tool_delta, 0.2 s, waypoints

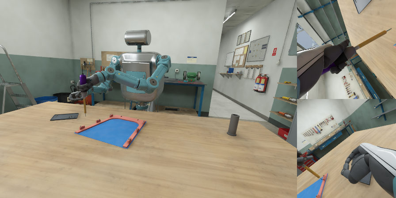R -467 248 876, 53 27 -81, -84 3 -54, 0, tips 18 40 104, 19 54 105, 6 43 67. L -356 143 683, -8 35 -93, 99 -5 -10, 0, tips 66 -95 79, 21 -30 75, 5 -27 62. Base. Camera 353, 1 24 97, 100 -4 0

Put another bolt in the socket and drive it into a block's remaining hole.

R490515496498482501501t499497503i499503503m500500502 L500500499500500500501t499500501i500500492m500495495
